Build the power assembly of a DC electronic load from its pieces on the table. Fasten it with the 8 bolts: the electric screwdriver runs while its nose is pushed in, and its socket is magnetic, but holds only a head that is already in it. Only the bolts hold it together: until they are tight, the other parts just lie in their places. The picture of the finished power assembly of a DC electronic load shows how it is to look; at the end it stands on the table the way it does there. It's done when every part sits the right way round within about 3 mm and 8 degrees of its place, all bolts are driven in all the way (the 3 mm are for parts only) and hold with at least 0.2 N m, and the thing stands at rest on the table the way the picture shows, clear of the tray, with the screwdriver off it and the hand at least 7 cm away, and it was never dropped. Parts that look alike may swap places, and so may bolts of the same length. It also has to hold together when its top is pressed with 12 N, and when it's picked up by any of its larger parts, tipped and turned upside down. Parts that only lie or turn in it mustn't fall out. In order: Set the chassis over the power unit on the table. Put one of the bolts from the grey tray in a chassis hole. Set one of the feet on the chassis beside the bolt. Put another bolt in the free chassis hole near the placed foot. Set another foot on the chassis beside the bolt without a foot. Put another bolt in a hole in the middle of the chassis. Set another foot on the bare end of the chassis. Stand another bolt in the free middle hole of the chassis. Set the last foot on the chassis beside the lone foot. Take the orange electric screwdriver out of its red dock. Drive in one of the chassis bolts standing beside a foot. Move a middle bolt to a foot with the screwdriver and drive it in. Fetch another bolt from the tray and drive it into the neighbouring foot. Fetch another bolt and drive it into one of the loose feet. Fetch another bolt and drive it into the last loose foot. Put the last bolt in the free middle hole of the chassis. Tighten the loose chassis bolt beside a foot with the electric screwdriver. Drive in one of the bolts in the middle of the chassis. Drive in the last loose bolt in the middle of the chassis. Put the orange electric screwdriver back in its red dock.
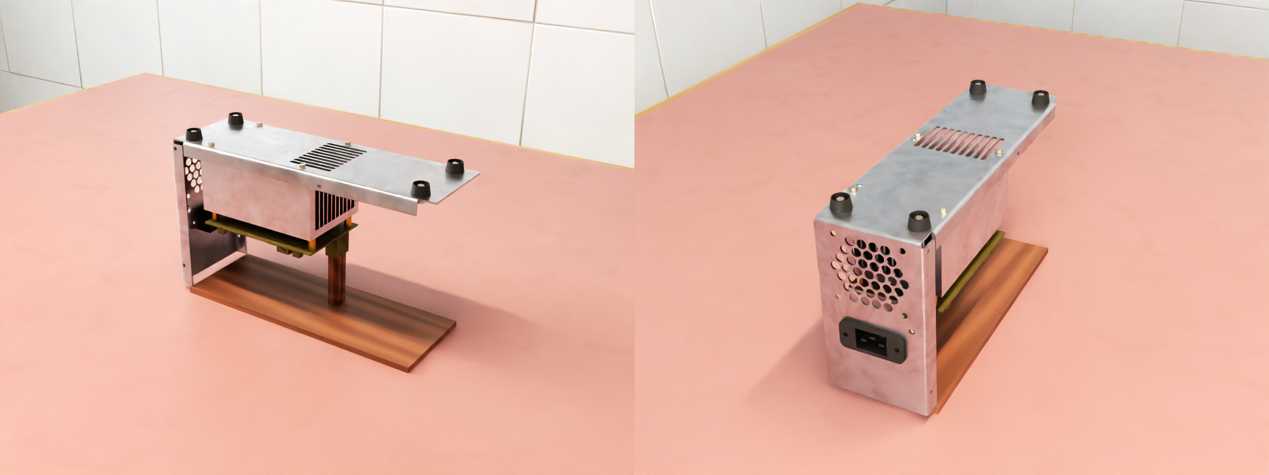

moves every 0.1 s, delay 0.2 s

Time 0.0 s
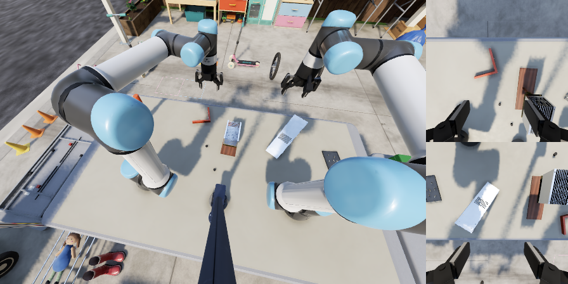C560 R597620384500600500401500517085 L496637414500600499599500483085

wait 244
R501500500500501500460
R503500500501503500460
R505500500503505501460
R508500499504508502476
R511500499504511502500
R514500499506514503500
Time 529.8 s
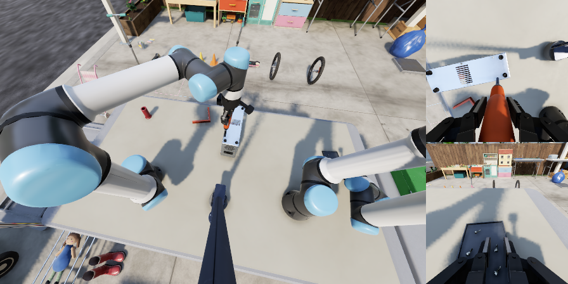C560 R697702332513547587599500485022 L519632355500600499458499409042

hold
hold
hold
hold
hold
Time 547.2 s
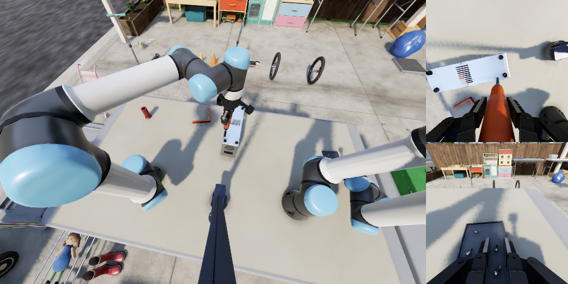C560 R697702332513547587599500485022 L519631355499600500458500409042

L521488520
L529493527500500500500
L533495530500500499500
L533495530
L530496528
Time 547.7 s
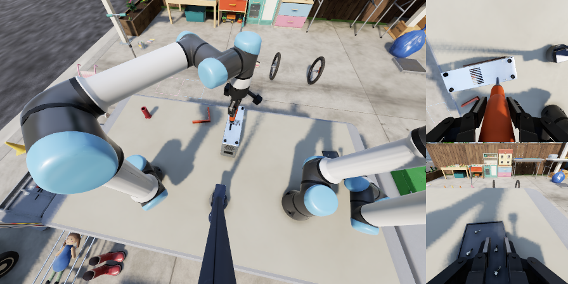C560 R697702332513547587599500485022 L527624363499600500458500409042

L524500522
L516509515
L508513508
L502512504501500499500
L500507501
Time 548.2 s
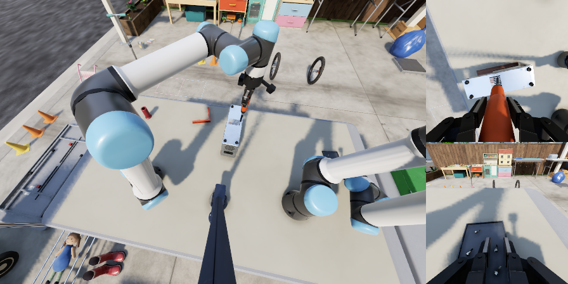C560 R697702332513547587599500485022 L541625376500600500458500409042

L499503500
hold
L500499499
hold
hold
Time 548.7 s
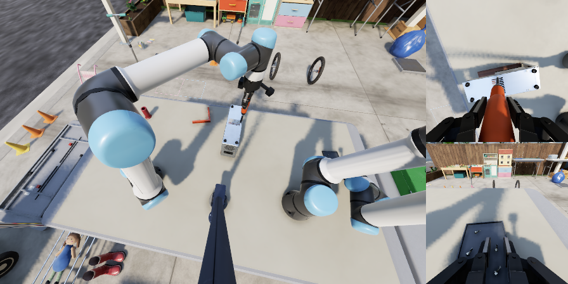C560 R697702332513547587599500485022 L542629377501600501458501409042

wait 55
L502500500
L504502500
L504503500
L502502500
L500502500
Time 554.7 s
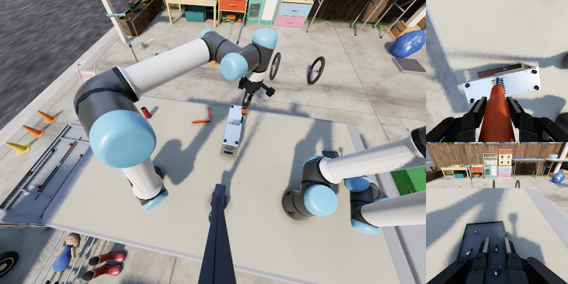C560 R697702332513547587599500485022 L543629377501600500458501409042

L500502500
L500499500
hold
hold
hold
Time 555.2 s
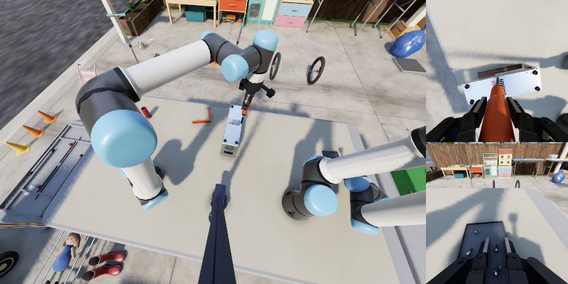C560 R697702332513547587599500485022 L543630377500600501458501409042

hold
hold
hold
hold
hold
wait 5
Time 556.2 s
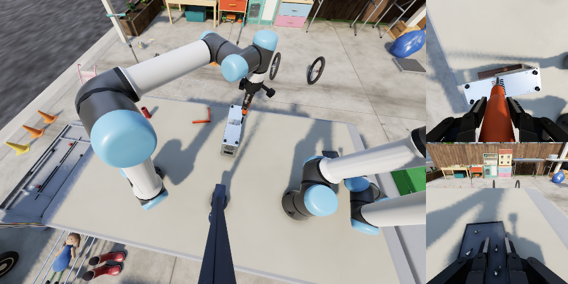C560 R697702332513547587599500485022 L543630377501600500458501409042

hold
hold
hold
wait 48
L500500501
L500500500
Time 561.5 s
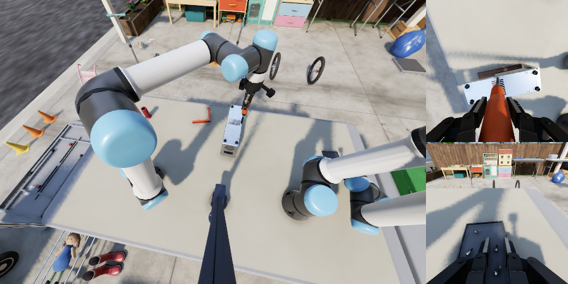C560 R697702332513547587599500485022 L543630377501600500458501409042

L500501499
L499500499
L498500499
L498500499499500500500
L498501500499500500500
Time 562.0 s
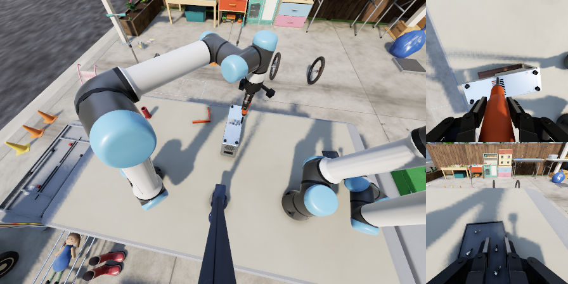C560 R697702332513547587599500485022 L543630377501600501458501409042

L499500502
hold
L501500502
L502500501
L502500501
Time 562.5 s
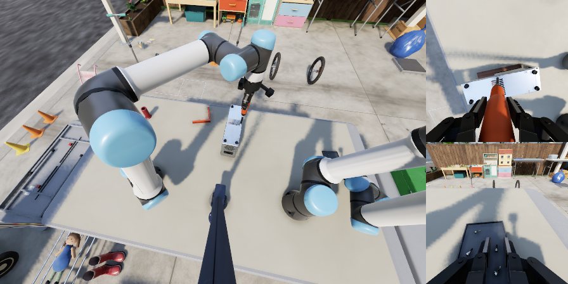C560 R697702332513547587599500485022 L543630377501600499458500409042

L502500499
L501500498
L500499497
L499499498
L498500499
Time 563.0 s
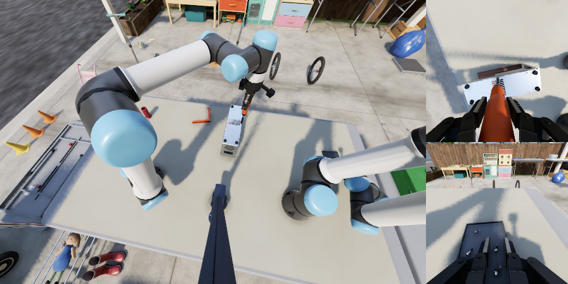C560 R697702332513547587599500485022 L543630377501600501458501409042

L499500500
L500500501
hold
L500500501
hold
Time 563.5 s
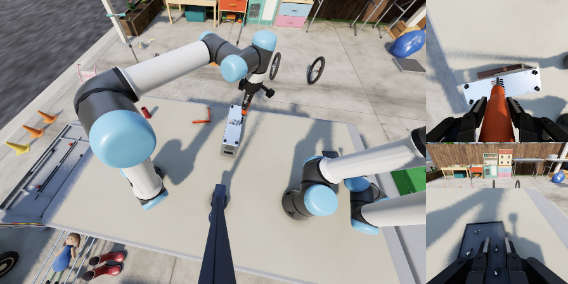C560 R697702332513547587599500485022 L543630377501600500458500409042

hold
hold
hold
hold
hold
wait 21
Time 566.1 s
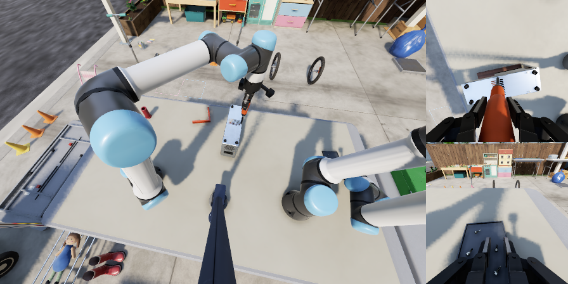C560 R697702332513547587599500485022 L543630377501600500458500409042

hold
hold
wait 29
L500500500500497500500
L500500500500492500500
L500500500500490500500
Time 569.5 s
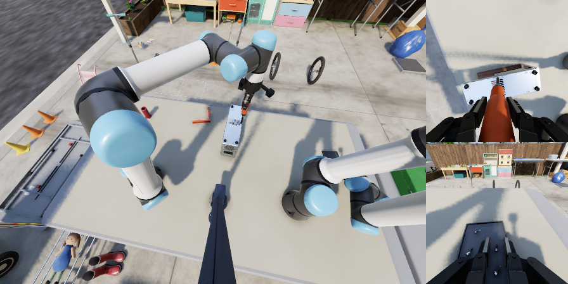C560 R697702332513547587599500485022 L543630377501600500458500409042

L499500501500490500500
L499500501500489500500
L499500502500489500500
L500500502501490501500
L501500502501490501500
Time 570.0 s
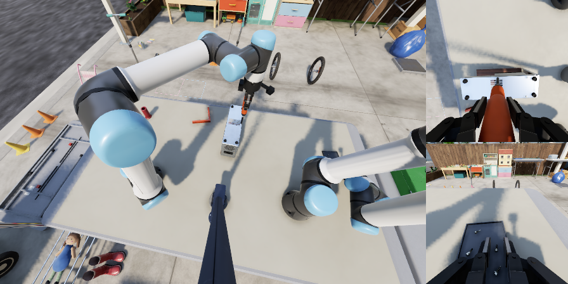C560 R697702332513547587599500485022 L543630377501600500477500403042

L503499500501490500500
L503499500500489500500
L502500499500489499500
L501500498500490499500
L499500498500490498500
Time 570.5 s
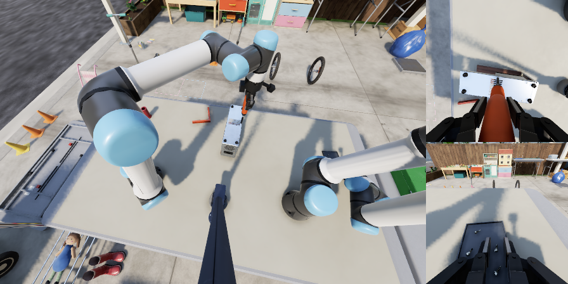C560 R697702332513547587599500485022 L543631378499600500496500400042

L498500498500490498500
L498500499500489499500
L498501500499489500500
L499501502499490500500
L499500502499490500500
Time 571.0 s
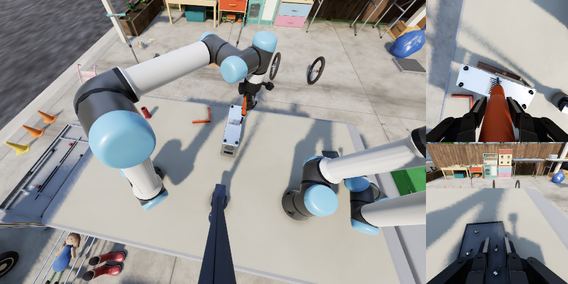C560 R697702332513547587599500485022 L542631377500600501518501402042

L501500502500490500500
L502500502500490500500
L502500501500490500500
L500500499501490499500
L500500498501493499500
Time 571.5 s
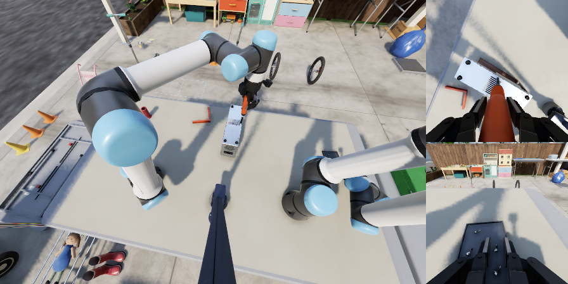C560 R697702332513547587599500485022 L543631378499600500536500407042

hold
hold
hold
hold
hold
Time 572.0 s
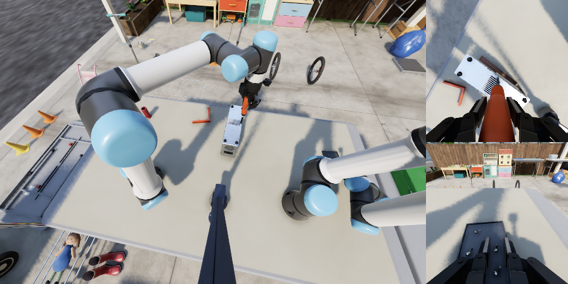C560 R697702332513547587599500485022 L543631377500600501542501409042

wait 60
L500498500
L500492500
L498486499500501499500
L496483494500504499500
L492484489500508500500
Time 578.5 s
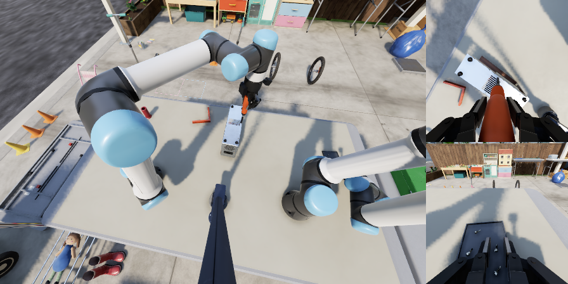C560 R697702332513547587599500485022 L542628377500600501542501409042

L489488485500512501500
L487493482500515501500
L486495479500517500500
L486495478500517500500
L485495478499518500500
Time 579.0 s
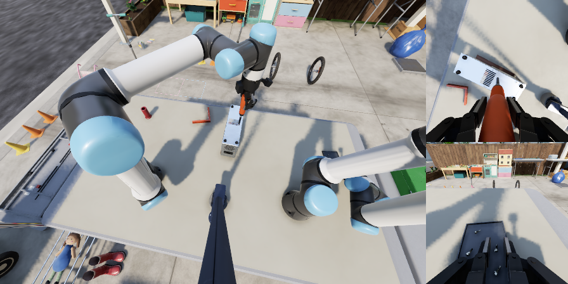C560 R697702332513547587599500485022 L537623370500600501523501403042

L485494479499518500500
L485494480500517500500
L485494480500517500500
L485494480500517500500
L486494480500517500500
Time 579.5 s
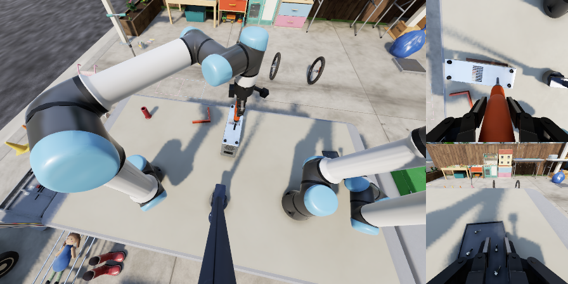C560 R697702332513547587599500485022 L528620357501600500486500401042

L486494481500516501500
L488497483500513501500
L490505488500510500500
L493512493500506500500
L497513497
